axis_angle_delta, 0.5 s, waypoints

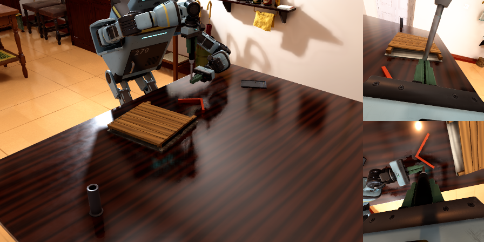R 519 -3 292, 1 -1 -100, 17 -99 1, 29. L 519 6 117, 17 -98 -14, -99 -17 0, 2. Base. Camera 1921 -1150 920, -69 53 -50, 61 79 0

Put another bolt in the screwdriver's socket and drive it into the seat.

right position: 0.0 0.0 -0.3; rotation: 0.20 0.98 0.05 0.3; gripper: 0.0
left position: 0.0 0.0 0.1; gripper: 0.8
base: 0.0 0.0 0.0
